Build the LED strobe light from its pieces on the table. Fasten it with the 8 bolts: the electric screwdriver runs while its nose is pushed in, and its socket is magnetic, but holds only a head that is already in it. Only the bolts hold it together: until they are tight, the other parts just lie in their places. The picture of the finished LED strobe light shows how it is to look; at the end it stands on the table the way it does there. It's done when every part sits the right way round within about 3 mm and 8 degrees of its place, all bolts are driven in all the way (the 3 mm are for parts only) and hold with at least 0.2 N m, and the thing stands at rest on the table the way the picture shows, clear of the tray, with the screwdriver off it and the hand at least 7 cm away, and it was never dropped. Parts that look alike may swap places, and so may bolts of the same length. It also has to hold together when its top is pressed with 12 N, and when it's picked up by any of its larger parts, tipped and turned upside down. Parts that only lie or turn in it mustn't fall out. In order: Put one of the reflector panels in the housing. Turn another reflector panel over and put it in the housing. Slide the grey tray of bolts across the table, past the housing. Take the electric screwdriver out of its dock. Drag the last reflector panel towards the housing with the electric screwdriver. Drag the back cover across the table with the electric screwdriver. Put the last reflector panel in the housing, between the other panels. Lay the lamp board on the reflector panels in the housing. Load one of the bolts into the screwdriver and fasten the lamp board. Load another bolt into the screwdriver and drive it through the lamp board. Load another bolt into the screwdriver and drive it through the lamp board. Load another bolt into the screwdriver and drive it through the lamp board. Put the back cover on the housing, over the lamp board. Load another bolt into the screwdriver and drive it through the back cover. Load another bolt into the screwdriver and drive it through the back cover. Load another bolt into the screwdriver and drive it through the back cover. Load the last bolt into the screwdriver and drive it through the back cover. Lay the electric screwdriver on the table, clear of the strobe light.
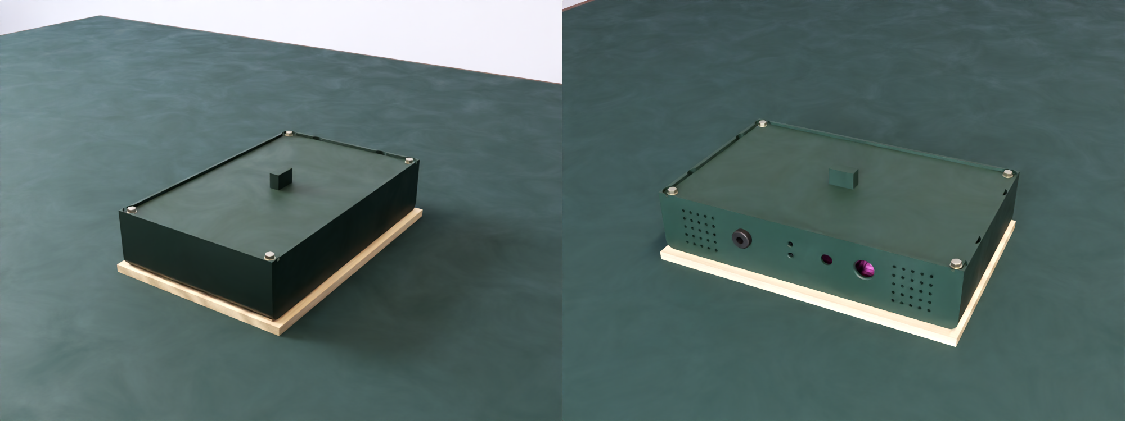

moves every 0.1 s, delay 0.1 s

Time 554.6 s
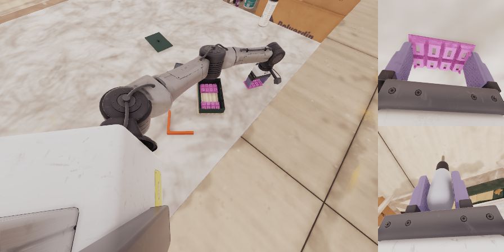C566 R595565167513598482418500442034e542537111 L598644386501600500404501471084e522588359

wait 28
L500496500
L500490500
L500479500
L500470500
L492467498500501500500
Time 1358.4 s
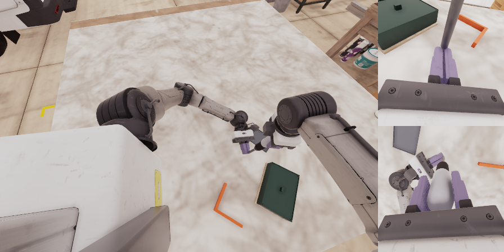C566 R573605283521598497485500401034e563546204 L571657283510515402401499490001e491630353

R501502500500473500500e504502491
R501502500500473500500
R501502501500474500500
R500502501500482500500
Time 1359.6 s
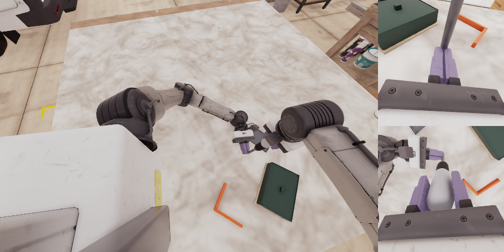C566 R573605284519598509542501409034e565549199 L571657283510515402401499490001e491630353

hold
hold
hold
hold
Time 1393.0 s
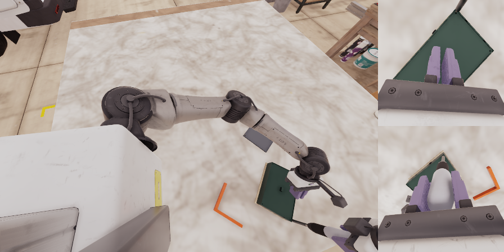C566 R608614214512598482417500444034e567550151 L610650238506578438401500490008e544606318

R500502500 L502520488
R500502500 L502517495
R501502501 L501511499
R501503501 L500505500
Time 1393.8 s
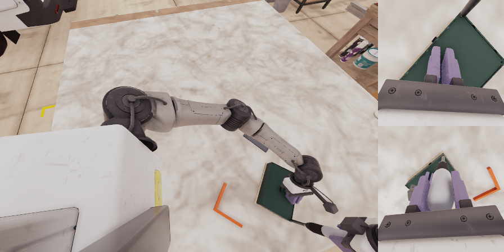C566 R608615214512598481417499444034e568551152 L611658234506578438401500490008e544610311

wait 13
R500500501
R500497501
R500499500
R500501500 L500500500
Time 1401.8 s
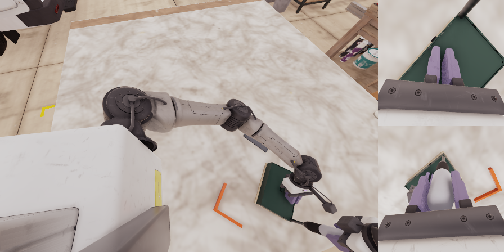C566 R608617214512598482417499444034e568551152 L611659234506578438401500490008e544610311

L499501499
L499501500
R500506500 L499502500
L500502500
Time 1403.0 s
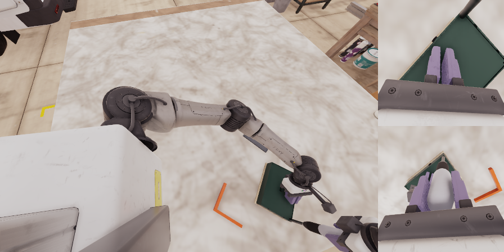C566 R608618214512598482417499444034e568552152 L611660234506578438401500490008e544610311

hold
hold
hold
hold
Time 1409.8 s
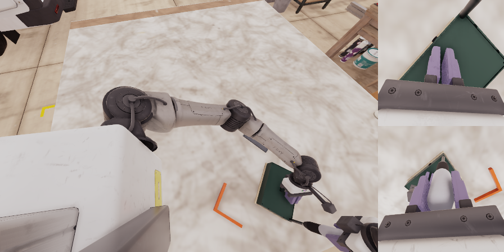C566 R608617214512598482417499444034e568552152 L611660234506578438401500490008e544611311

R499494499
R500490500
R500491500
R500494500
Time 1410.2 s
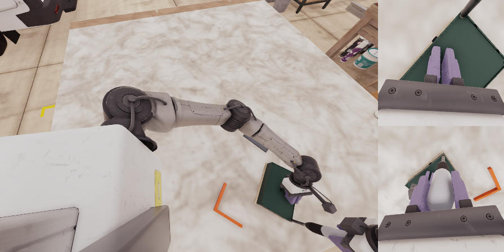C566 R608615214512598482417500444034e567550151 L611660234507578438401500490008e544610311

hold
hold
hold
hold
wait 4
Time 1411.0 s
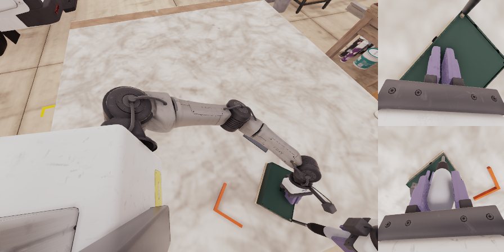C566 R608614214512598482417500444034e567550151 L611660234507578438401500490008e544610311

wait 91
R500497500 L499502500
R499493500 L498497502
R497487502 L498491506
R493482508e498487503 L498481514
R487480516 L499475523
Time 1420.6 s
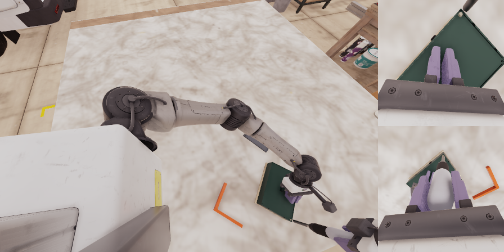C566 R607611214512598482417500444034e567548151 L610658235506579438401500490008e544610312

R479485526 L498478534
R472492532 L496486541
R469494534e501492524 L495490544501502500500
R470494535 L497491545503505499500
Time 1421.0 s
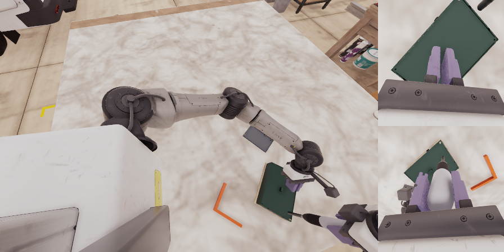C566 R599605224512598482417500444034e567545157 L609650248507579439401500490008e541606324

R471494535 L499494546507509498500
R471494536 L501499548511512497500
R471495536e499493531 L503506549514516495500
R471495536 L504509549516519494500
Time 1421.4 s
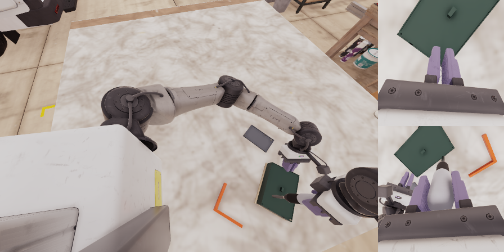C566 R586603239512597481417500444034e567542169 L608647268502584446400504502008e538601334

R471494535 L505510549518521494500
R470494535 L505510548518521494500
R469493535e493494534 L504509548518520494500
R469493534 L504509548518520494500
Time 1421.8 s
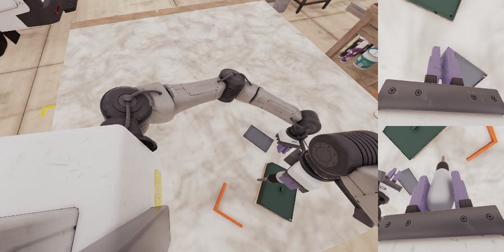C566 R573601254512597481417500444034e566540183 L610652289498595468406509533008e538596337

R470494533 L505508548518520494500
R474498531 L506507544516518495500
R481504523 L505506536513515496500
R488509514e496502516 L504505526510511497500
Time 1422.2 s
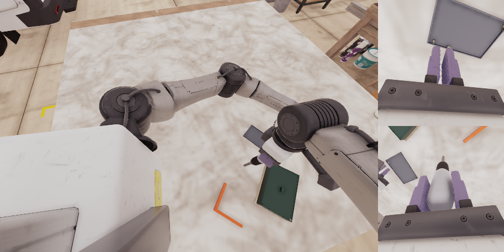C566 R561599268512597481417500444034e563539198 L613655309501600493420505560008e538593340

R495507506 L502503513506506498500
R499503501 L502501504
hold
L500500500500500500500
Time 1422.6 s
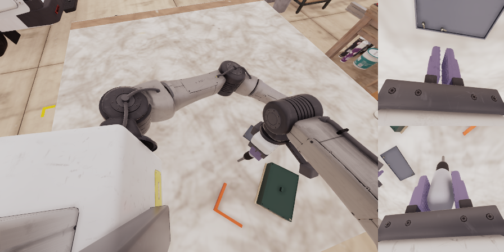C566 R557603272512597481417500444034e562540202 L614657317504600503427501568008e537592341

hold
hold
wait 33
L500500500500500500503
L501504501501500498503
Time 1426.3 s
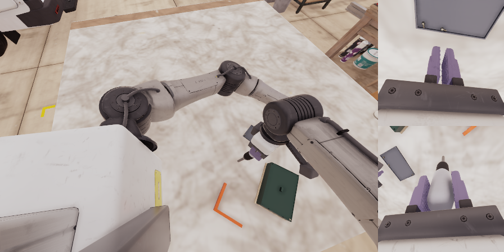C566 R557603272512597481417500444034e562540202 L614657316504600503427501568008e537592341

L502510502503500496497
L504520504507500494500
L507529505510500491497
L506529504509500492500
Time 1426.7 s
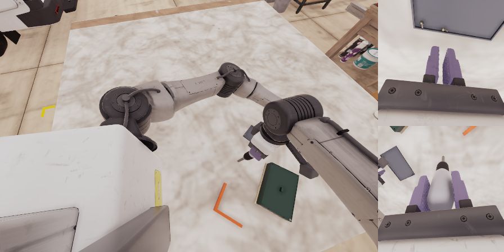C566 R557603272512597481417500444034e562540202 L615665318512599512427501568003e537595339

L503521502505500495497
L501513502
R501499501 L501507502501500499497
L500502500
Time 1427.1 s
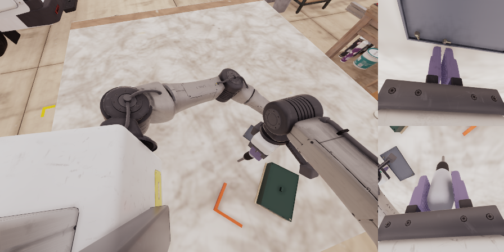C566 R557603272512597481417500444034e562540202 L616672319517597516427501568002e537598338

L498501498
L496500497
L495500496
L495500495
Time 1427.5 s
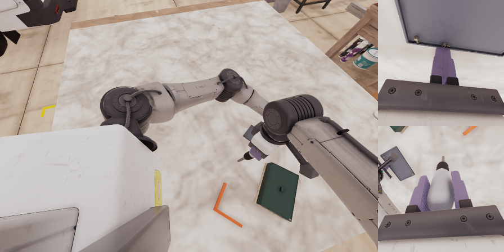C566 R558603272512598481417500444034e562540202 L615672318517597517427501568000e536598338

R500499500 L496500494
L496500495
L495500495
L495500496
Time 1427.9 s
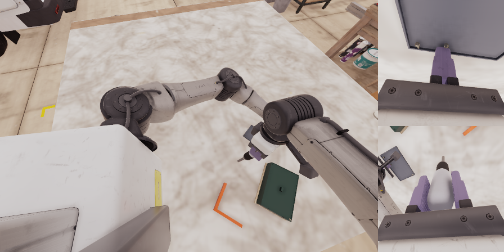C566 R558603272512597481417500444034e562540202 L613672315517597517427501568000e536598339

L496500496
L496500495
L496500495
L495500495
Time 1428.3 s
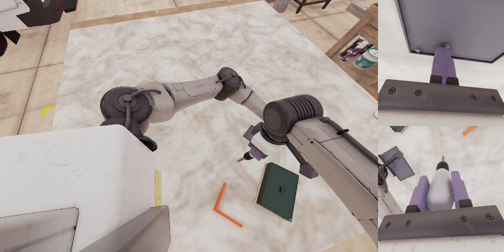C566 R558603272512597481417500444034e562540202 L611672313517597517427501568000e535598340

L495500495
L496500496
L497500496
L498500497
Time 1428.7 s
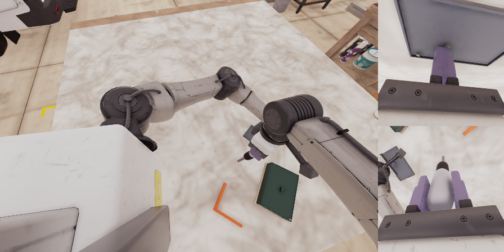C566 R558603272512598481417500444034e562540202 L609672311517597517427501568000e535598341

hold
hold
hold
hold
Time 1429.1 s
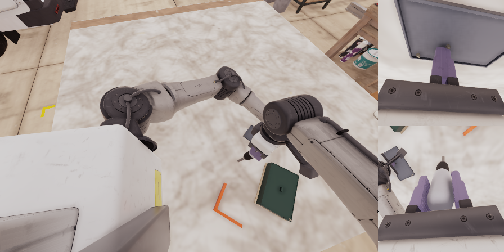C566 R558603272512597481417500444034e562540202 L609672311517597517427501568000e535598341

hold
hold
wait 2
L500499500
L500496500
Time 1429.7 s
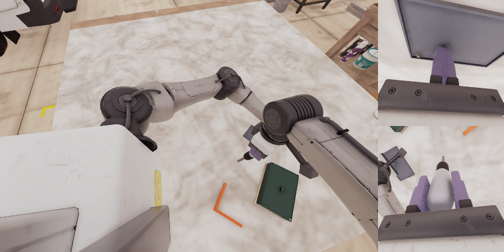C566 R558603272512597481417500444034e562540202 L609672311517597517427501568000e535598341

L500493501
L501488501499500501500
L500484500498500502507
L497479498494500505500
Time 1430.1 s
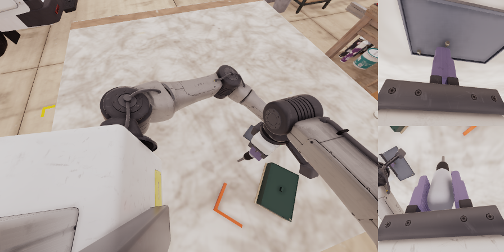C566 R558603272512598481417500444034e562540202 L609668311516597516427501568000e535596342

L495476497492500508509
L495477497492500508500
L496483497494500506500
L497491498496500504500
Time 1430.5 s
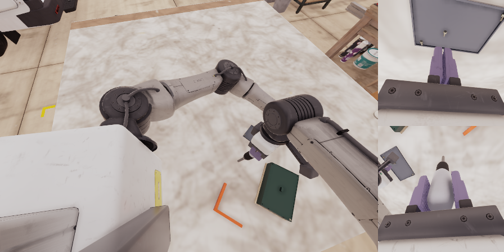C566 R558603272512598482417500444034e562540202 L607660310508599507427501569007e534593344

L498496499498500502500
hold
hold
hold
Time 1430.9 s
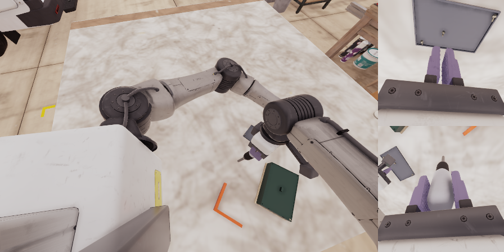C566 R558603272512597481417500444034e562540202 L606657309504600503427501568008e534592345

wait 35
L501502501
L501506502501500499500
L502514504502501498500
L504522506503501497500
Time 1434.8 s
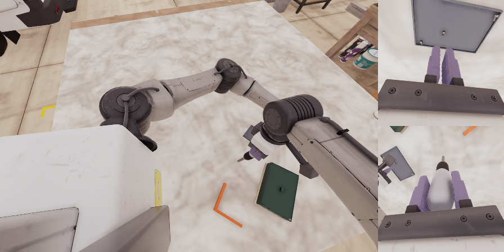C566 R558603272512597481417500444034e562540202 L606659310505600504427501569008e534592344

L505527507503501497500
L505527506503501497500
L503522505503500497500
L502515503
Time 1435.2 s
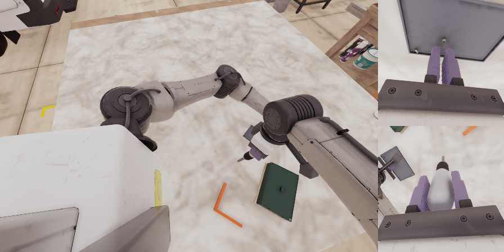C566 R558603272512597481417500444034e562540202 L608671313510599509428501569008e535598341

L501509501
L500505500
hold
hold
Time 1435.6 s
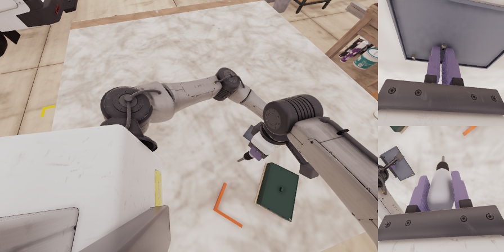C566 R558603272512597481417500444034e562540202 L608674313510599509428501569008e535599340

hold
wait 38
L499499498
hold
L500500500
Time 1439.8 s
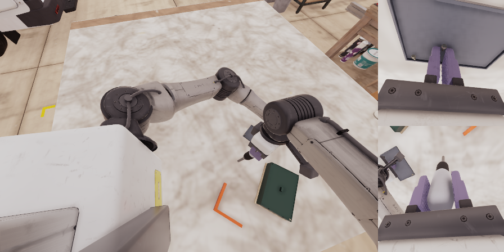C566 R558603272512597481417500444034e562540202 L608673312510599509428501569008e534599341

L500501501
L500501500500500500497
hold
hold
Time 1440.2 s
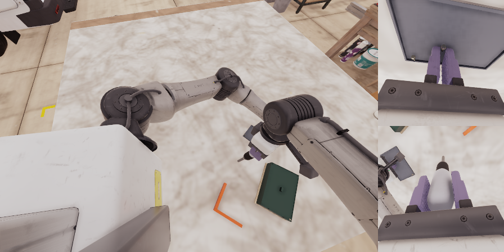C566 R558603272512597481417500444034e562540202 L608674313510599509428501569008e534599341

hold
L501500500500500500497
hold
L500500500
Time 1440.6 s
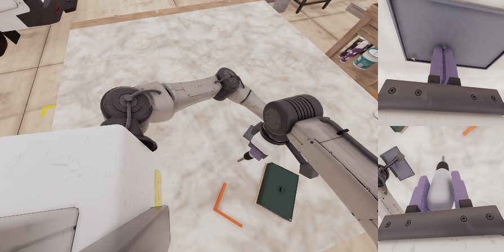C566 R558603272512597481417500444034e562540202 L608674313510599509428501569002e535599340

L500500500500500500506
hold
hold
hold
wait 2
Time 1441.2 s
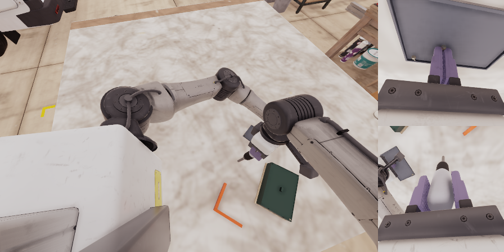C566 R558603272512597481417500444034e562540202 L608674313510599509428501569002e535600340

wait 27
L500498500
L500495501
L500493499498500502500
L499495494494500505500
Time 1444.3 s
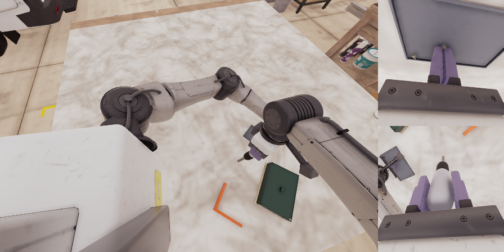C566 R558603272512597481417500444034e562540202 L608672313510599509428501569002e534599341

L498500492493500507500
L498506494
L499508497
L500506500
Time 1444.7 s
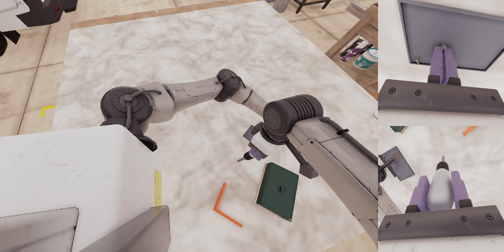C566 R558603272512597481417500444034e562540202 L607673310503600502428501569002e535600339

L501503501
L501501501499500500500
hold
hold
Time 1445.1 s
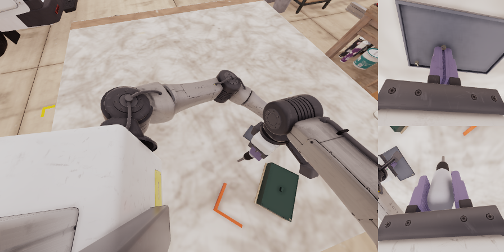C566 R558603272512597481417500444034e562540202 L608674310503600501428501569002e535600338

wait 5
L499501500501500500514
L499501500501500500507
hold
L500501500
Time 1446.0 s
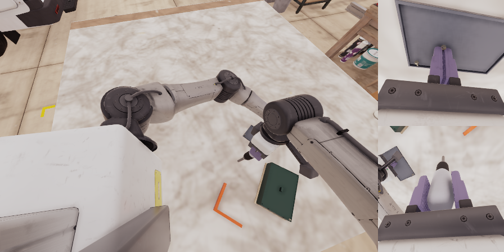C566 R558603272512597481417500444034e562540202 L607674310503600502428501569003e535600339

hold
hold
hold
hold
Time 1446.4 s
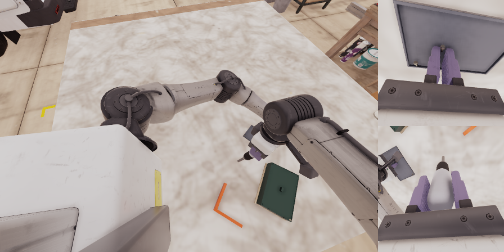C566 R558603272512597481417500444034e562540202 L607674310503600502428501569008e536600338

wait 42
L501499500
hold
hold
L501501500500500500497
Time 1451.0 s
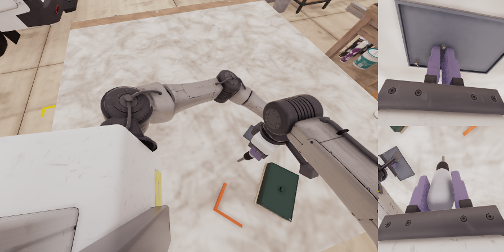C566 R558603272512597481417500444034e562540202 L608674310503600502428501569008e536600338

hold
hold
hold
hold
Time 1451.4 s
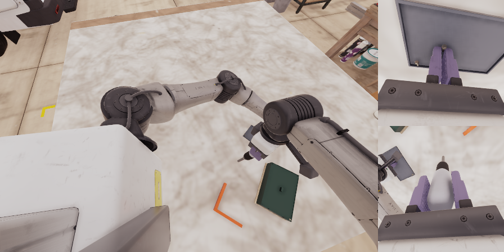C566 R558603272512597481417500444034e562540202 L608674310503600502428501569002e536601338

L500500500500500500497
hold
hold
L500500500500500500504
hold
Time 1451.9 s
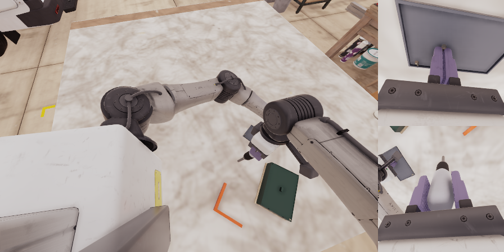C566 R558603272512597481417500444034e562540202 L608674310503600502428501569002e536601338

hold
hold
hold
hold
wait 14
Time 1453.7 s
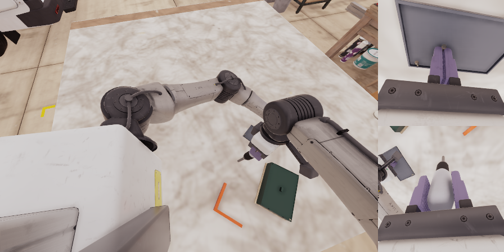C566 R558603272512597481417500444034e562540202 L608674310503600502428501569002e536601338

hold
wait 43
R501498501 L500498500
R503497503 L500492500
R506495507 L498484500497499501500
